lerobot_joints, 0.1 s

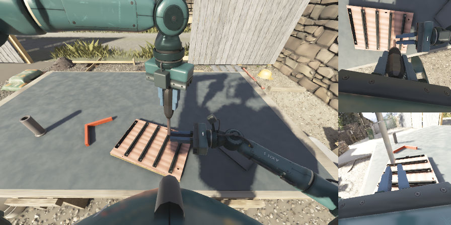R joints 26 45 -51 109 -54 33 -79, 403 -17 114, 15 98 -11, 99 -15 -2, 14. L joints 119 15 -101 95 118 -85 48, 407 1 273, 0 0 -100, -47 -88 0, 30. Torso joints 336. Base. Head 0 43. Camera 112 0 509, 73 0 -68, 0 -100 0
{"right_j1.pos": 26.0, "right_j2.pos": 44.6, "right_j3.pos": -51.0, "right_j4.pos": 109.1, "right_j5.pos": -54.4, "right_j6.pos": 33.5, "right_j7.pos": -79.1, "right_grip.pos": 12, "left_j1.pos": 118.9, "left_j2.pos": 14.7, "left_j3.pos": -100.6, "left_j4.pos": 94.7, "left_j5.pos": 117.8, "left_j6.pos": -85.2, "left_j7.pos": 48.2, "left_grip.pos": 27, "t1.pos": 336.1, "forward.pos": 0.0, "left.pos": 0.0, "turn_left.pos": 0.0, "pan.pos": 0.1, "tilt.pos": 42.9}

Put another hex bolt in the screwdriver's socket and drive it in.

{"right_j1.pos": 27.2, "right_j2.pos": 49.3, "right_j3.pos": -51.9, "right_j4.pos": 110.9, "right_j5.pos": -53.6, "right_j6.pos": 33.4, "right_j7.pos": -72.8, "right_grip.pos": 15, "left_j1.pos": 119.3, "left_j2.pos": 15.0, "left_j3.pos": -100.4, "left_j4.pos": 95.2, "left_j5.pos": 118.1, "left_j6.pos": -85.4, "left_j7.pos": 48.4, "left_grip.pos": 0, "t1.pos": 336.3, "forward.pos": 0.0, "left.pos": 0.0, "turn_left.pos": 0.0, "pan.pos": 0.0, "tilt.pos": 42.9}
